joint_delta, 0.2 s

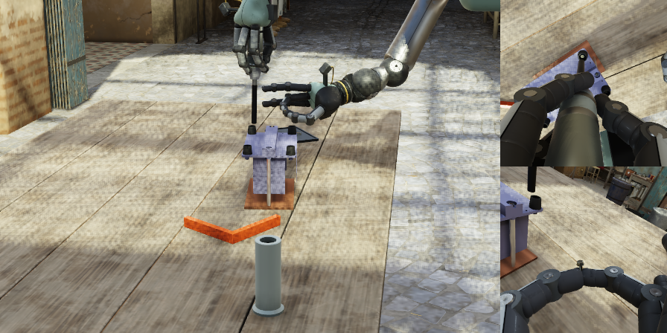R joints 17 64 -81 101 36 11 118, 489 -215 127, 77 60 -21, 63 -69 37, 0, tips 0 -8 129, 23 79 144, 0 4 131, -23 79 144. L joints 107 -5 -117 80 -65 21 -124, 527 -65 266, 0 2 -100, -50 -87 -2, 24, tips 0 17 144, 23 0 146, 0 -25 147, -23 3 144. Torso joints 835. Camera 193 1647 568, 19 -94 -29, -98 -20 -1

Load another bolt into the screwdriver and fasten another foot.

R490482505463526555511500t500505497i500500500m500493495r500501500 L499523512509512506493485t500482492i500500500m500525491r500500500
